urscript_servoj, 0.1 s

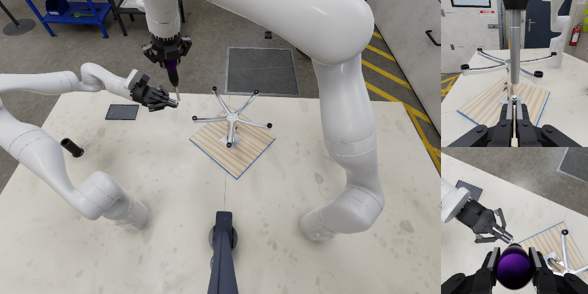R joints 45 37 -35 46 36 85 136, 444 188 1163, 34 17 -93, 43 -90 -1, 36. L joints -58 75 -65 98 -12 64 113, 451 224 965, -17 -96 -21, -99 17 0, 2. Camera -93 4 1570, 51 3 -86, 6 -100 0
servoj([0.7908, 0.6482, -0.6104, 0.8000, 0.6258, 1.4860, 2.3695]) # right
rq_move(147) # right
servoj([-1.0192, 1.3110, -1.1416, 1.7082, -0.2021, 1.1134, 1.9673]) # left
rq_move(249) # left

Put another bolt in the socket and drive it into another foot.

servoj([0.7914, 0.6478, -0.6105, 0.7977, 0.6258, 1.4881, 2.3702]) # right
rq_move(175) # right
servoj([-1.0171, 1.3081, -1.1447, 1.7156, -0.2053, 1.1048, 1.9658]) # left
rq_move(255) # left
